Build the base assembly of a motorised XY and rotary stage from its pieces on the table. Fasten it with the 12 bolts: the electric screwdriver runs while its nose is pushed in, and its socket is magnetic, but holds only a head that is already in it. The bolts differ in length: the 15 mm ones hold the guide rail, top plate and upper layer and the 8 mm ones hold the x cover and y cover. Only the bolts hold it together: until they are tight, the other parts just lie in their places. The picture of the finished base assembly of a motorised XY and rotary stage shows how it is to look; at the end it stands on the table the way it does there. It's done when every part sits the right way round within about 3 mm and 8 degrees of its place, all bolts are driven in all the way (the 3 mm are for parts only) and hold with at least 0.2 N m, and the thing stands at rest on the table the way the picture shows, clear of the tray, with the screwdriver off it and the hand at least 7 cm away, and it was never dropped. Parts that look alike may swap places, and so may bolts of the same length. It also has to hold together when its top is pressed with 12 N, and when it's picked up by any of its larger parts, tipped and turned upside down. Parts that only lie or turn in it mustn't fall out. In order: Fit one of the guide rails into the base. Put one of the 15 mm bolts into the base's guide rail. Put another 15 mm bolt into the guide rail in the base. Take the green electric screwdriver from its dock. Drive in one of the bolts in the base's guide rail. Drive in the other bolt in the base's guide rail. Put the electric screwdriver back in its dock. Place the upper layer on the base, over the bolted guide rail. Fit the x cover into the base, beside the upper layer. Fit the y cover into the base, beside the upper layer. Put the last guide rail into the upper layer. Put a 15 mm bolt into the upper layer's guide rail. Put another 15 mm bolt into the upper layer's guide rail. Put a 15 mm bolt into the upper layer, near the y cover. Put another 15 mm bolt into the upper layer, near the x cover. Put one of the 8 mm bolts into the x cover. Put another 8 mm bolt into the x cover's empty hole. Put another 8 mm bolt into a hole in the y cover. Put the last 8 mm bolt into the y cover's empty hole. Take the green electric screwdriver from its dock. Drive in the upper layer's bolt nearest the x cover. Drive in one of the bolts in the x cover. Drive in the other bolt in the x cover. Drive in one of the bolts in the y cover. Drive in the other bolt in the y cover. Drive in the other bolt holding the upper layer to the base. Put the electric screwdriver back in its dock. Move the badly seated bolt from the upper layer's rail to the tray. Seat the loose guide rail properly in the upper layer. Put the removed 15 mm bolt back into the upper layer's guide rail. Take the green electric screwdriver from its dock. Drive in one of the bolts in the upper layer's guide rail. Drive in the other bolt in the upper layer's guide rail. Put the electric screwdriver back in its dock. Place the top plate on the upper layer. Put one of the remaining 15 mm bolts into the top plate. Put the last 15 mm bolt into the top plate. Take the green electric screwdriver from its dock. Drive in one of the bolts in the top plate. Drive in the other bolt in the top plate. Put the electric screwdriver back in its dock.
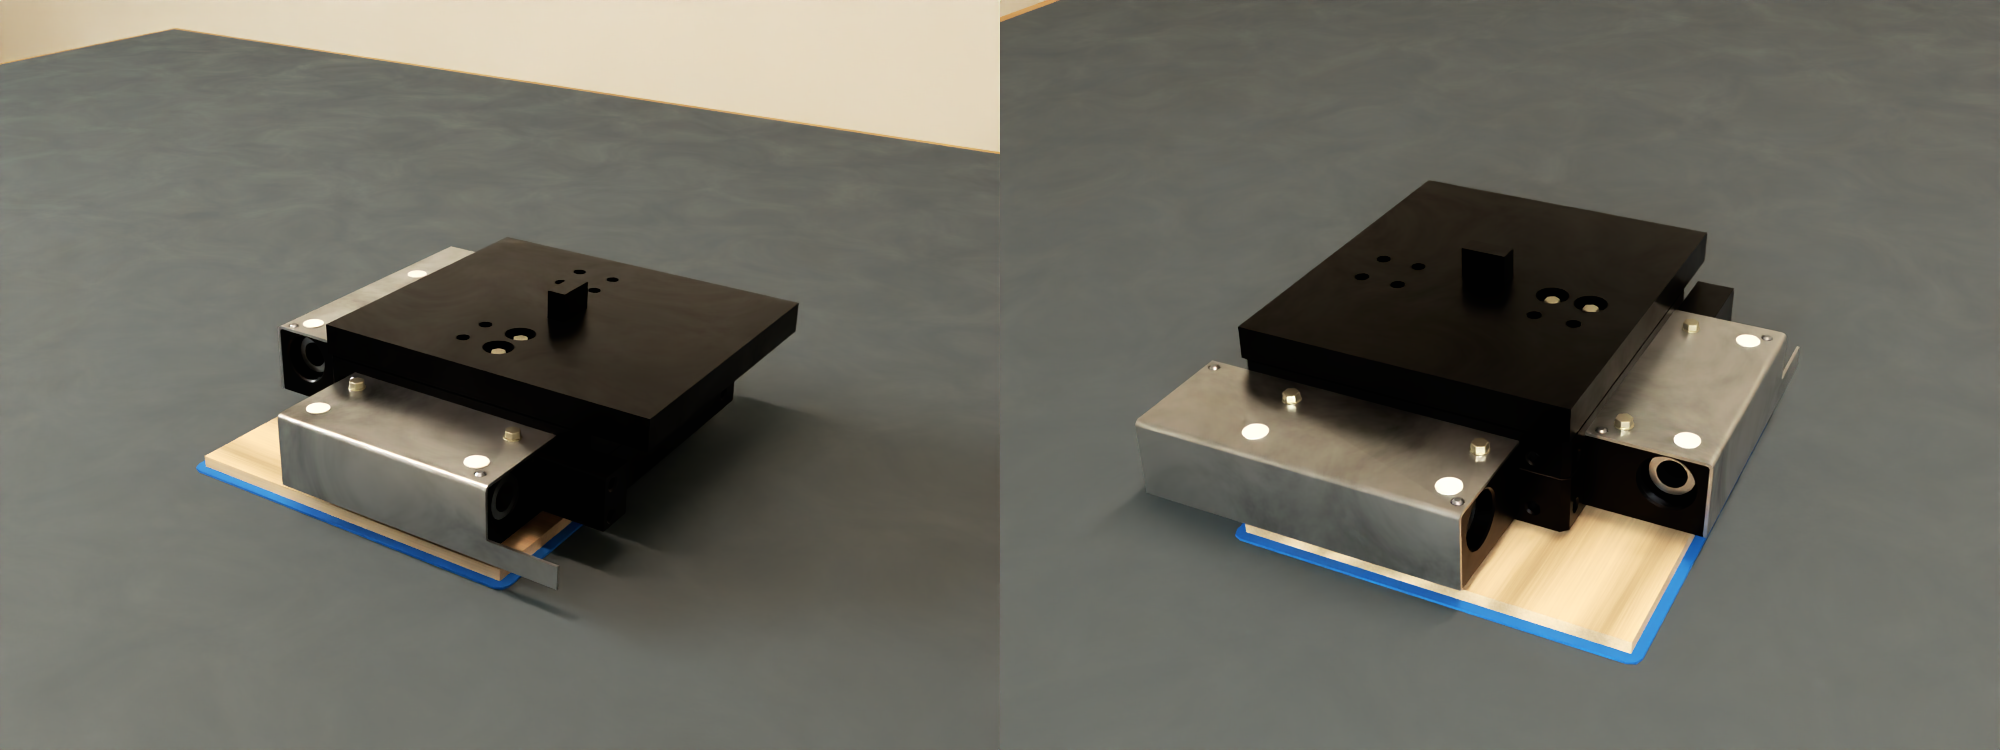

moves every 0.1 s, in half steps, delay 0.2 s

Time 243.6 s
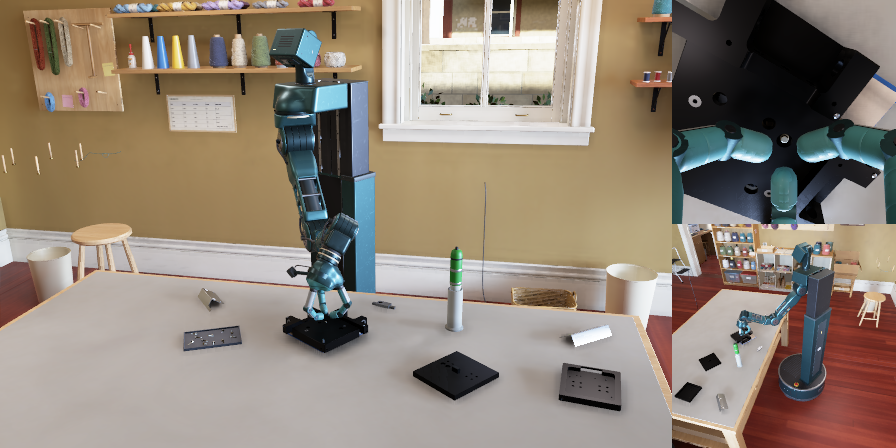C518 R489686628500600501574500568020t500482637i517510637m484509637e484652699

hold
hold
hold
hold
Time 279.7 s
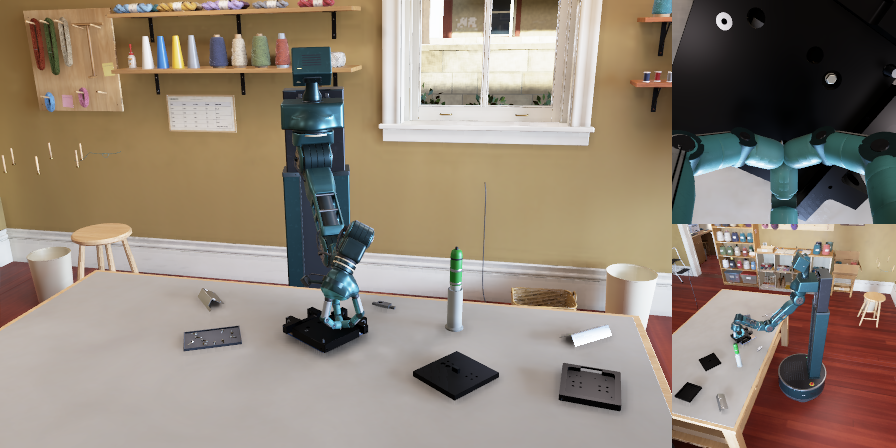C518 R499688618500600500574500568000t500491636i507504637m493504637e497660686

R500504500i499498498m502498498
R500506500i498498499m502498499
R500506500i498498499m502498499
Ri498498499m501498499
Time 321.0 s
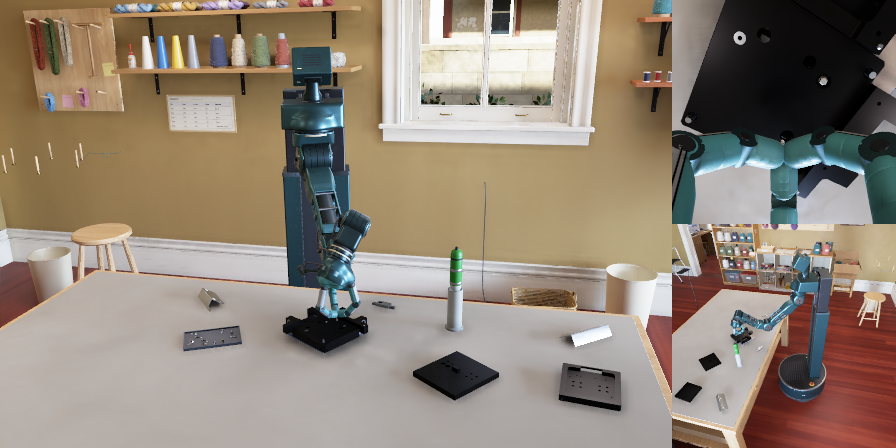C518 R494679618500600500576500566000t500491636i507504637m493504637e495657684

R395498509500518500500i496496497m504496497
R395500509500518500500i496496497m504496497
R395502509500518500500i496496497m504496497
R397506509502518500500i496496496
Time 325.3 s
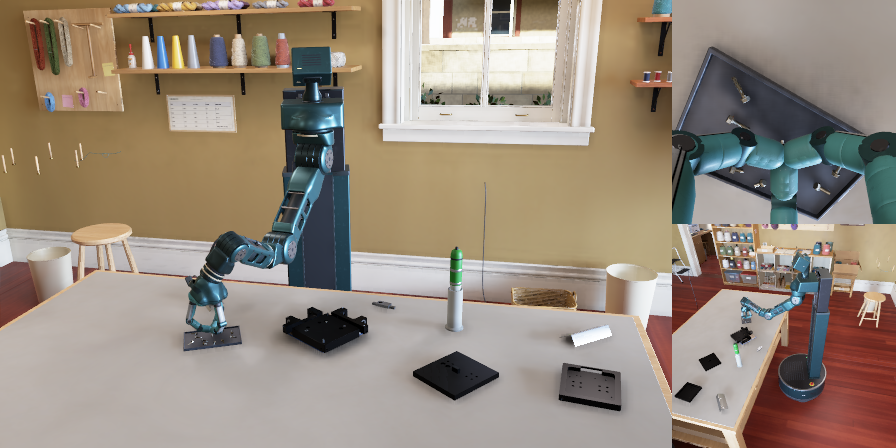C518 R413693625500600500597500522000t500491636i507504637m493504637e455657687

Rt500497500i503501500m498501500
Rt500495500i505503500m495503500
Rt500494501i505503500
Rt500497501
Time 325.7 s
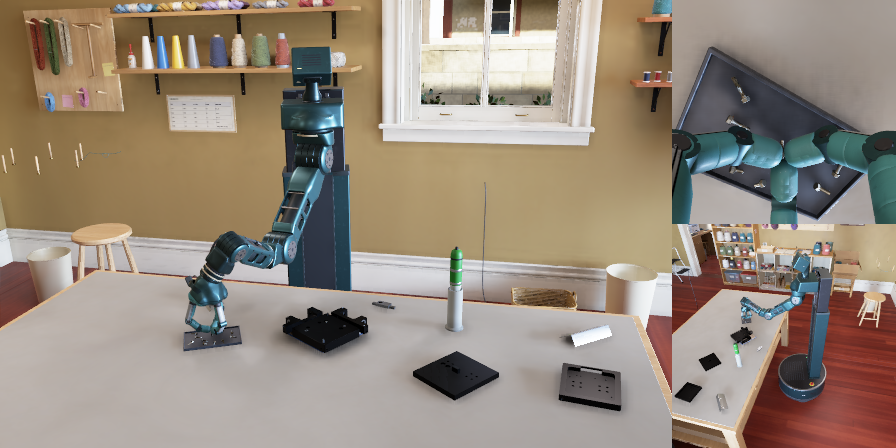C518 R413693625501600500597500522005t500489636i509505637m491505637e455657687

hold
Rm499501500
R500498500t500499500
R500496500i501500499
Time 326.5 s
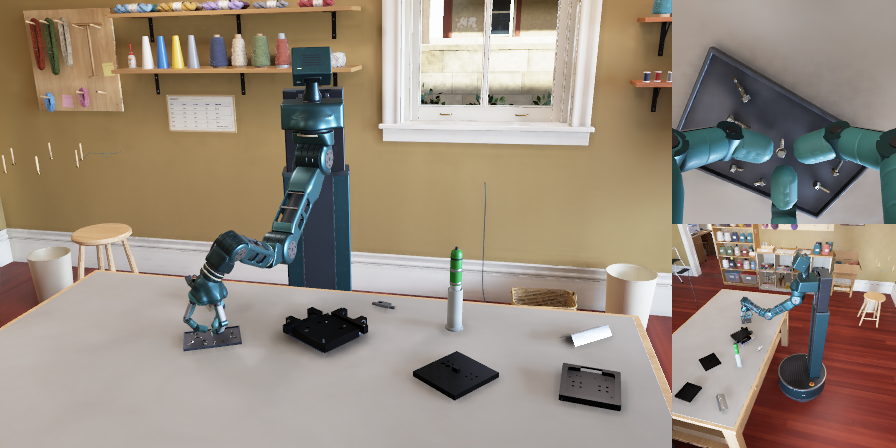C518 R413692625501600500598500522020t500481636i516509636m484509636e455657687

hold
hold
hold
hold
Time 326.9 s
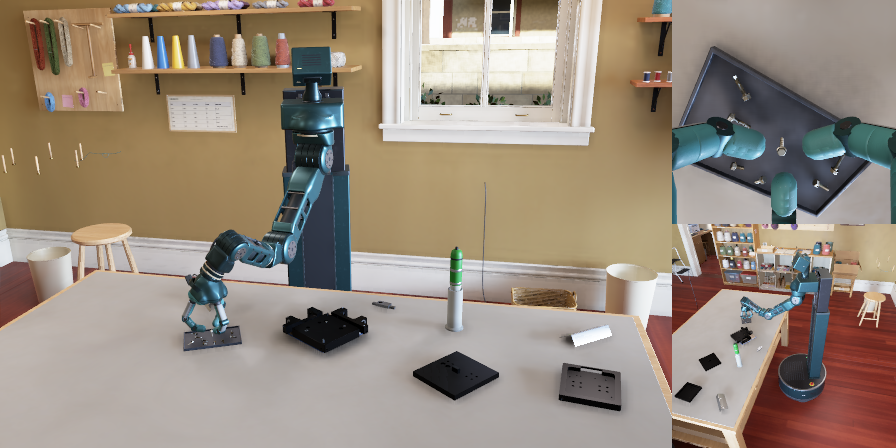C518 R413692625501600500598500522029t500477637i520512636m480512636e454657686

hold
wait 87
R500490500t500502500i499500500m501500500
R500472498t500505498i495497498m505497498
R500472498500498502500t500509496i490494494m510494494
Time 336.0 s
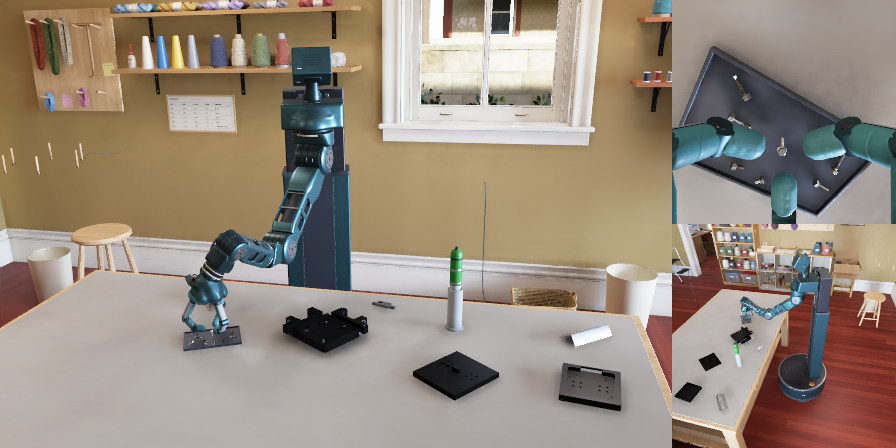C518 R413692625500600500597500522030t500477637i520512636m480512636e454657686

R500496498t500512493i484491489m515491489
R500516500500498500500t500513492i484491488m516491488
Rt500508496i490494494m510494494
Rt500492506i509505508m491505508
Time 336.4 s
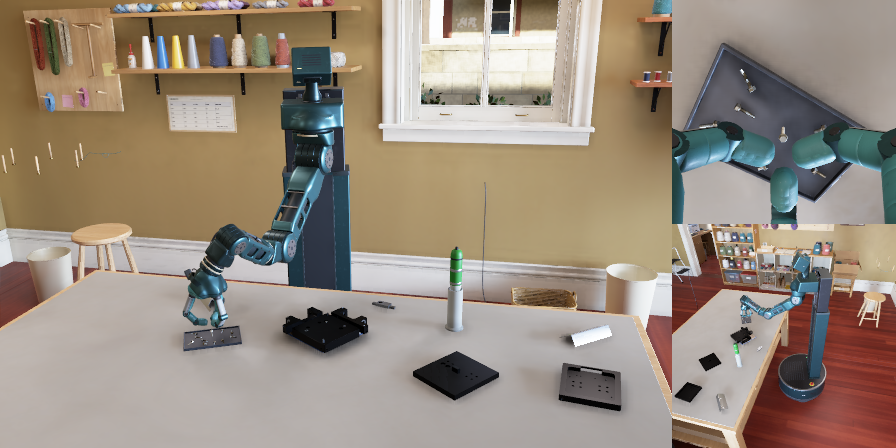C518 R413688625500600500597500523009t500486633i511506631m489506631e454655686

Rt500491507
hold
Rt500497502m496502503
hold
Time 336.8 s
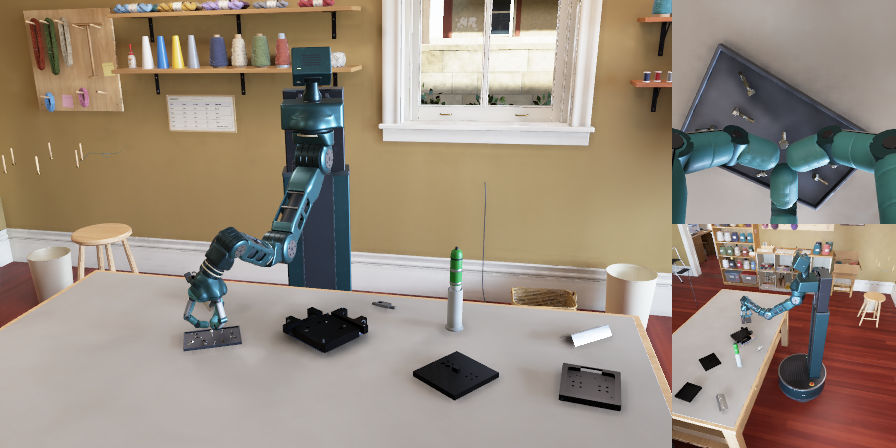C518 R413690625500600500597500524012t500485634i512507634m488507634e454656686

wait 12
Rt500501500i499499500m501499500
R500502500t500502499i498499499m503498498
R500504500t500502499i497498499
R500508500t500502499i498499499
R500510500
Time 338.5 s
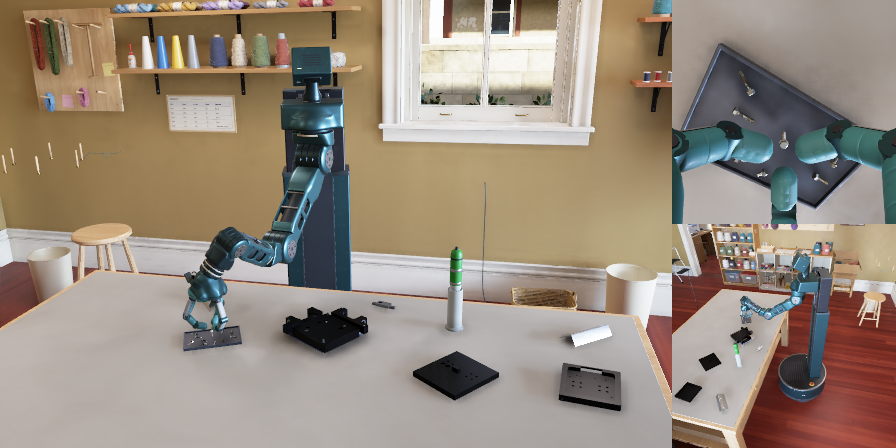C518 R413690625500600500597500524018t500483636i515509636m485509636e454656686

R500510502t500501500m501499500
R500508502t500501500i499499500
R500506500
Rt500501500m501499500
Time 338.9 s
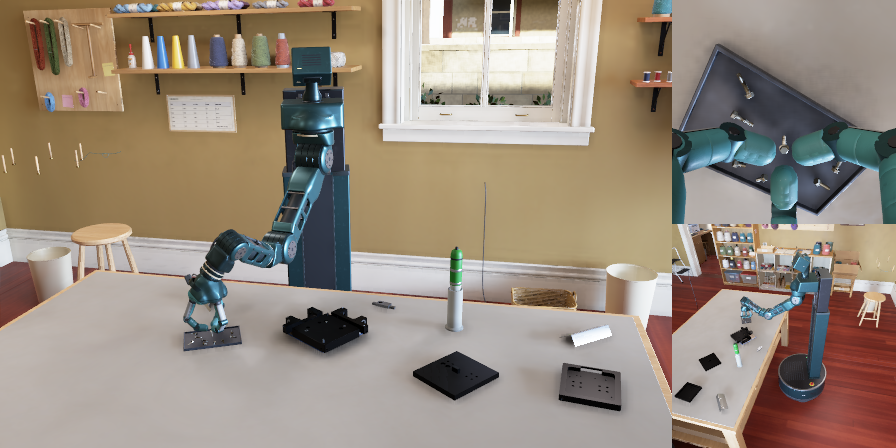C518 R413692625500600500597500524014t500485635i513508635m487508635e455657686

Rt500501500
Rt500501500i499499500
Rt500501500
Rt500501500m501499500
Rt500501500
R500502500t500502499i498499499m503499499
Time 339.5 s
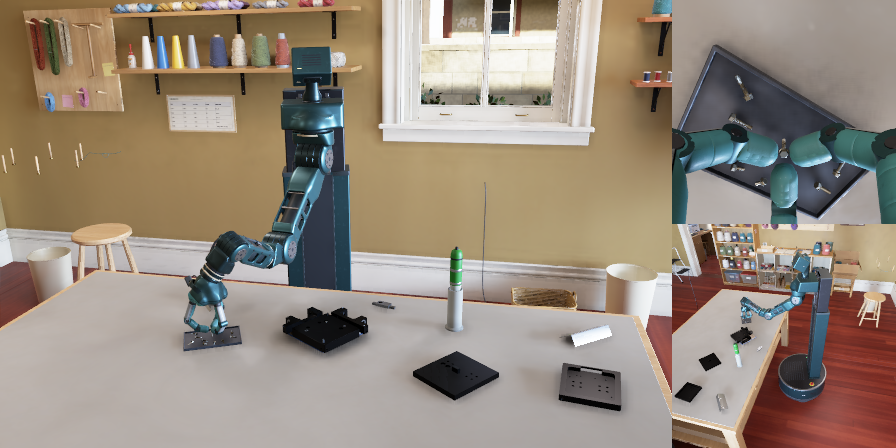C518 R413693625500600500597500524009t500487635i511507635m489506635e455657687

R500504500t500499501i501500501m499501501
R502506500t500499501m498501502
R502506500m498501502
R500506500
hold
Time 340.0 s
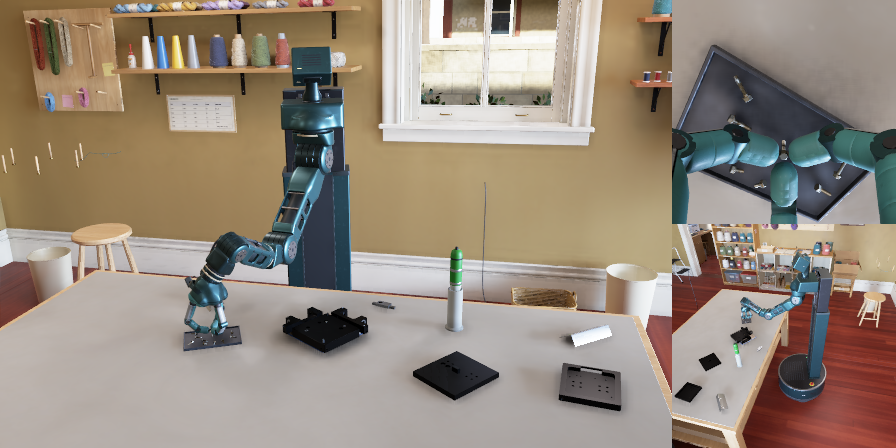C518 R413694625500600500597500524010t500486636i512507636m488507636e455657687

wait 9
Rt500502500i498499500m502499500
Rt500505500i496498500m504498500
Rm504497500
Rt500504500i496498500m504497500
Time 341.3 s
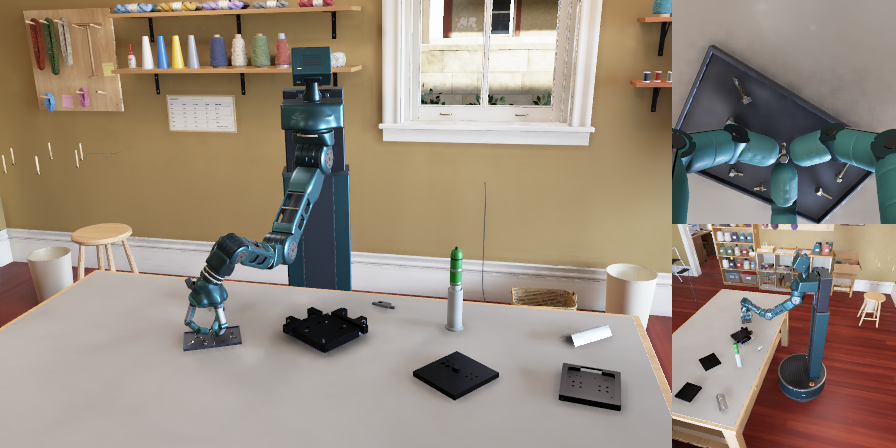C518 R413694625500600500597500524010t500487636i512507636m488507637e455657687

Rt500500499i499500500m501499499
Rt500501498i497498497m503498496
Rt500503497i495497495m505497495
R500498500t500503498
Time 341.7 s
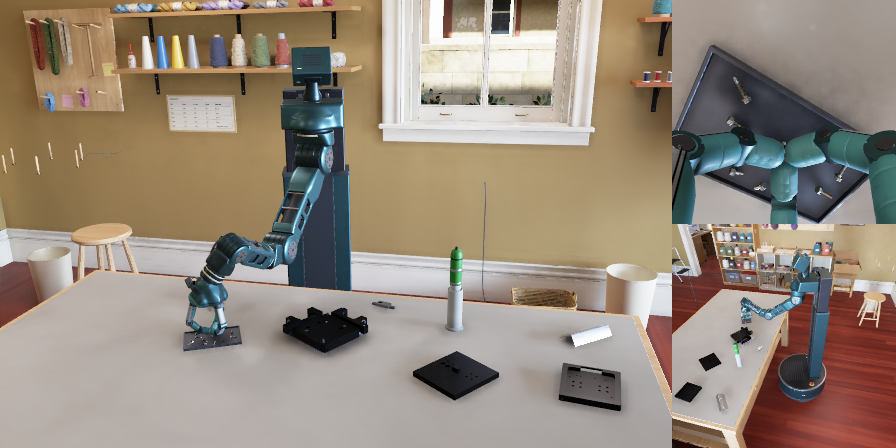C518 R413694625500600500597500524003t500491636i509505637m491505637e455657687

R500494500i497498499m503499499
R500490500i497498498m503498498
R500490500
R500488500t500502500
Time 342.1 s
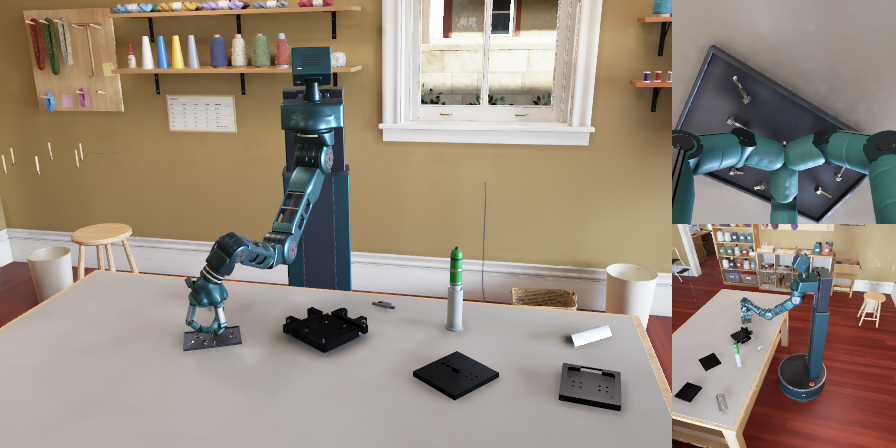C518 R413693625500600500597500523001t500491635i508505635m492504635e455657687

R500488500
R500492500
R500496500i496498498m504498498
hold
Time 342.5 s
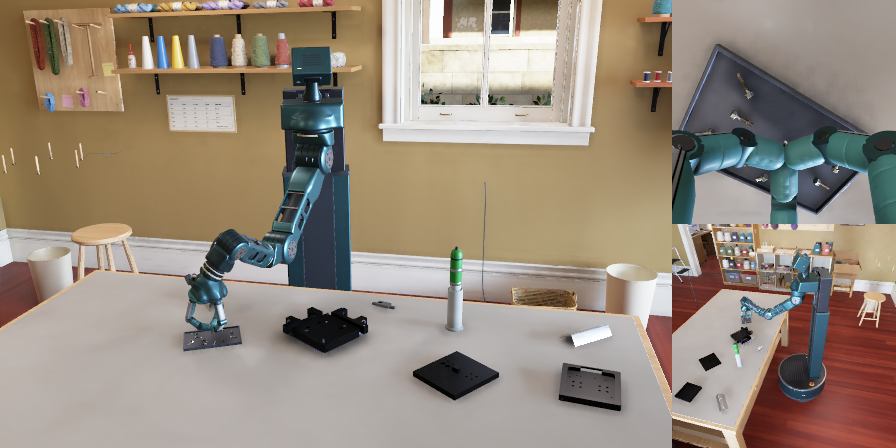C518 R413691625500600500597500524001t500492635i508505635m493504635e455656686

Rm504498497
Ri496498497
hold
hold
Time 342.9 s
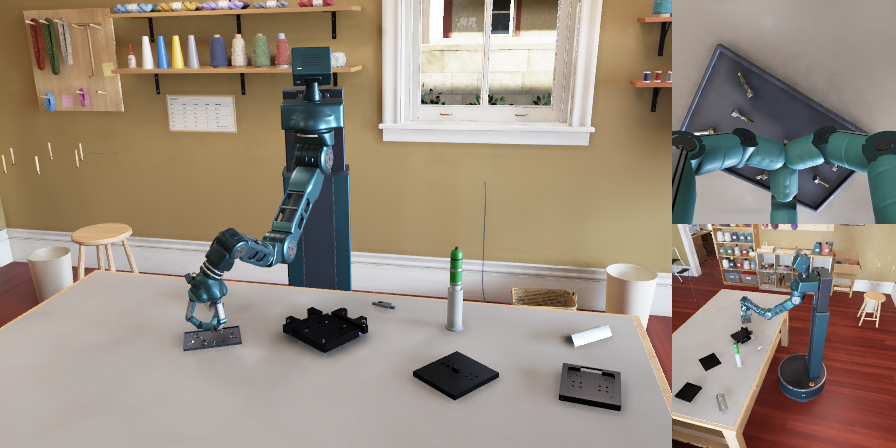C518 R413691625500600500597500524000t500492636i508504636m493504636e454656686

R502496500
R504478500t500501500
R514462499500498500500m503498498
R544460495500492500500t500500501i497499498
R577468493500486500500m502499498
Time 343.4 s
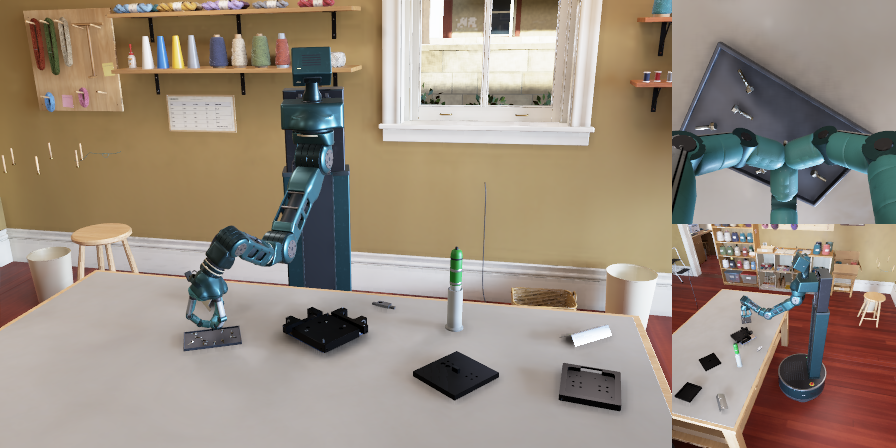C518 R414688625500600500597500524000t500492636i508504636m493504636e455656686

R597478492502484500500
R605484491502482500500i498499498
R607488491500482500500
R607490493500482498500
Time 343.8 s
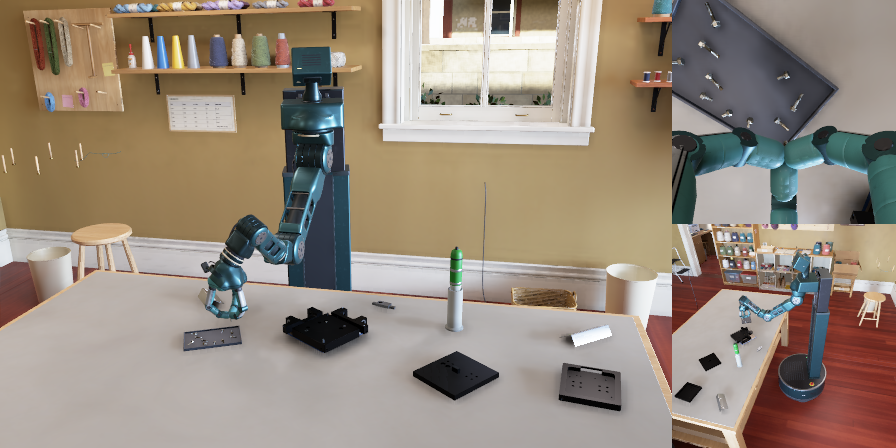C518 R429682624500600500595501533001t500492636i508504636m493504636e461657684

R605490493502482498500
R605490493502482500500m502499499
R607490491500482500500
R607490491500482498500
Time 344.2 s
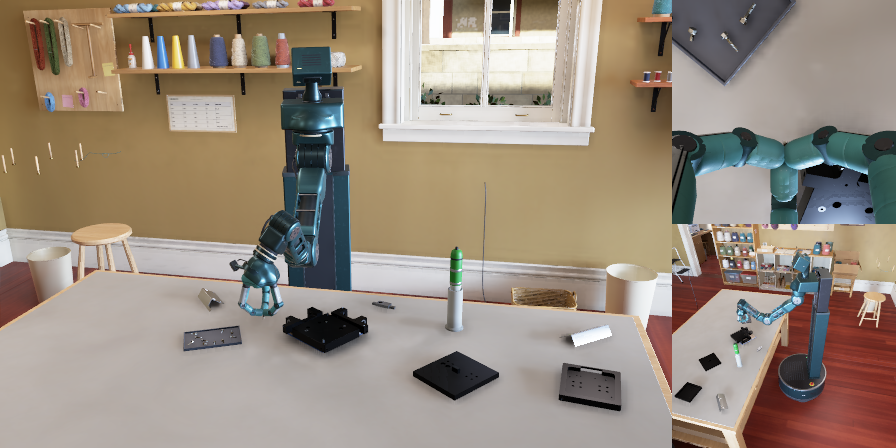C518 R451680622500600500590500545001t500492637i508505636m493504636e472659684

R607490491500482498500
R607488493500482500500
R609488493500482500500
R605488491500482498500
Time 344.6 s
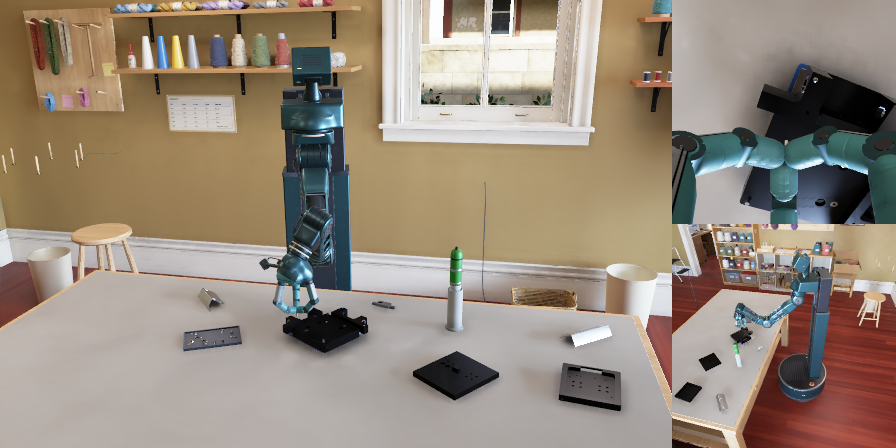C518 R473678620500600500583500556001t500492637i508505636m493504636e483659683

R595494492500484498500
R579504493502486498500
R550520495500490500500
R524536498
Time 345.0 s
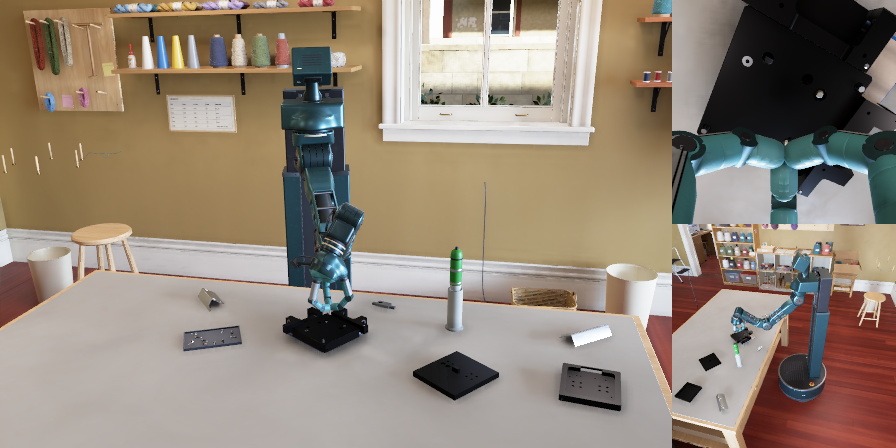C518 R494676619500600500576500565001t500492637i508505636m493504636e494656682

R506544500
R500538500500500498500
R500520500
R500508500
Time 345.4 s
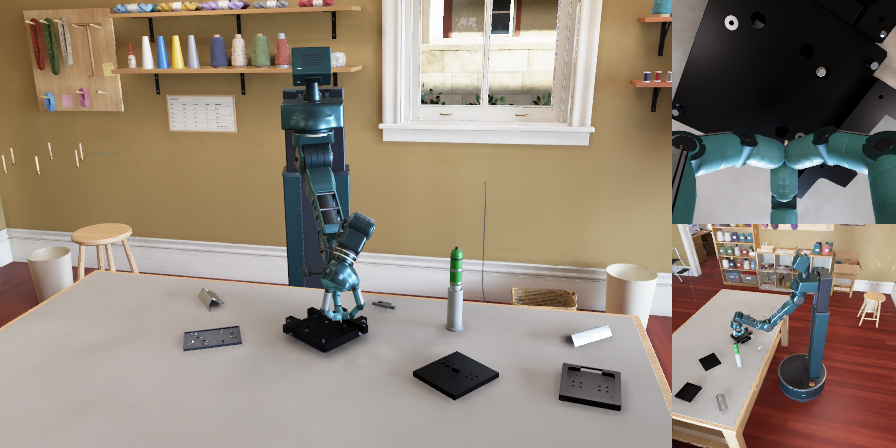C518 R499683618500600500574500568001t500492637i508505636m493504636e497658685

hold
hold
hold
hold
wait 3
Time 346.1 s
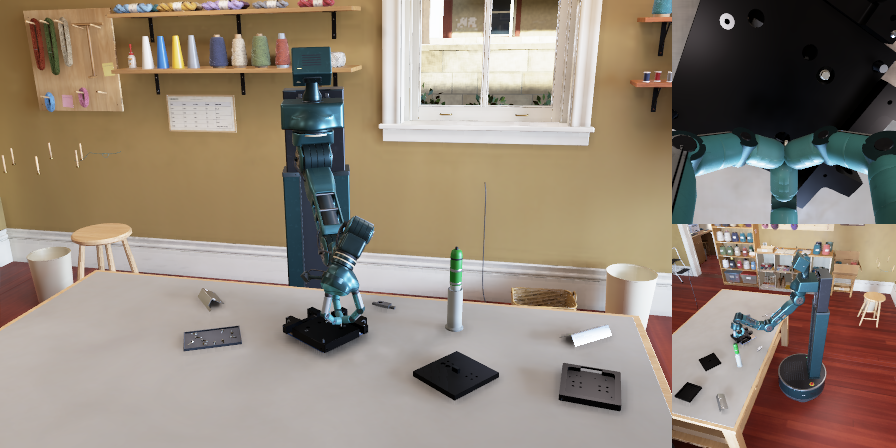C518 R499685618500600500574500568001t500492637i508505636m493504636e497659685

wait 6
R500502500
R500506498
R500510496
R498512496
R498510498
hold
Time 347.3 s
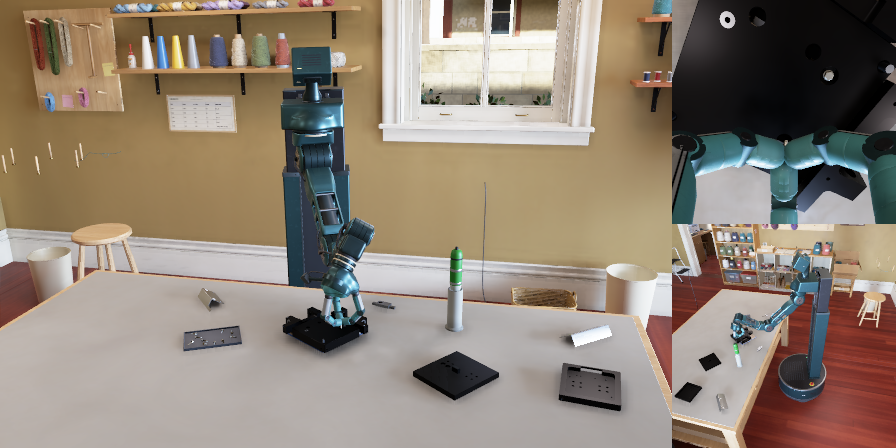C518 R499686617500600500574500568001t500492637i508505636m493504636e497659686

hold
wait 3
R502500500
hold
hold
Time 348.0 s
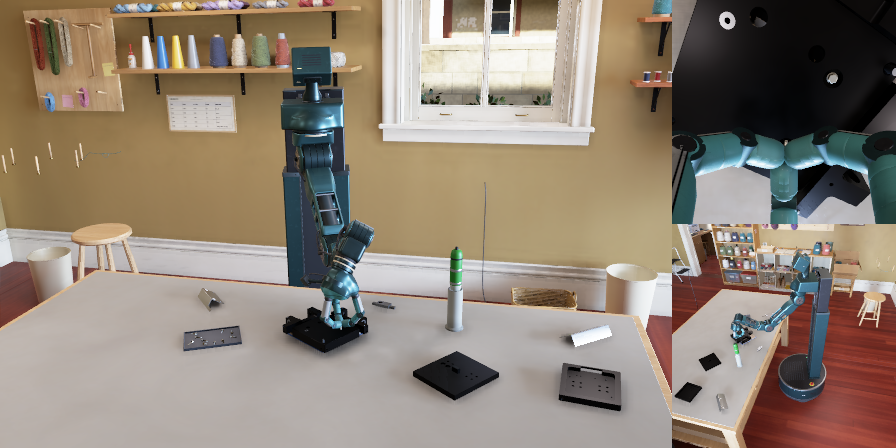C518 R499687617500600500574500568001t500492637i508505636m493504636e497660686

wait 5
R500504500
R500508500
hold
hold
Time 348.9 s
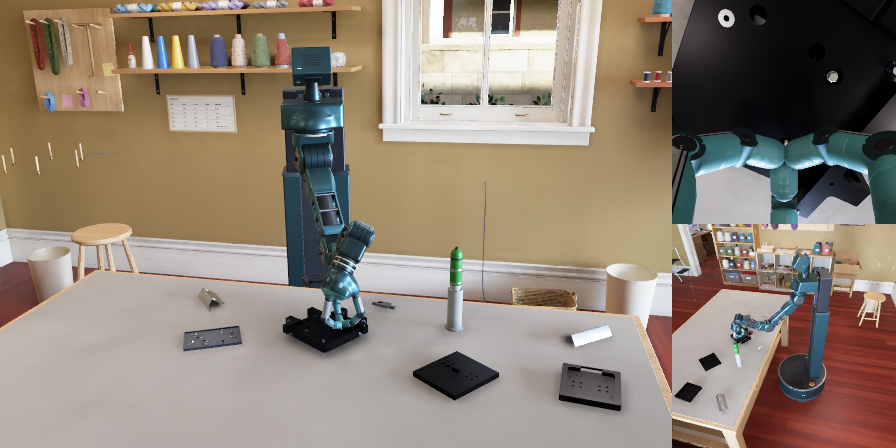C518 R499688617500600500574500568001t500492637i508505636m493504636e497660686

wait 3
R500502500
R500504500
hold
R500504500
